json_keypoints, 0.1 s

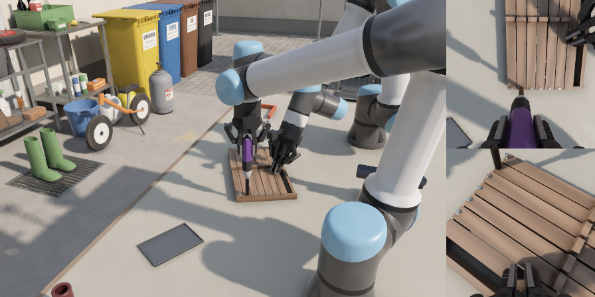R 323 -18 813, 22 38 -90, 87 -50 0, 9. L 377 136 948, -1 0 -100, -89 -45 1, 29. Camera 72 1046 1454, 34 -82 -47, -93 -38 -2
{"right": {"points": [296.0, -63.1, 920.7, 310.4, -10.4, 812.9, 335.1, -24.7, 813.0]}, "left": {"points": [378.2, 135.7, 1067.8, 355.4, 125.3, 948.0, 398.9, 147.0, 947.7]}}

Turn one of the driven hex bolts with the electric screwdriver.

{"right": {"points": [295.8, -62.3, 912.2, 309.0, -10.0, 804.0, 334.6, -24.8, 804.0]}, "left": {"points": [376.8, 136.4, 1061.9, 359.6, 127.9, 941.9, 393.9, 145.0, 941.9]}}
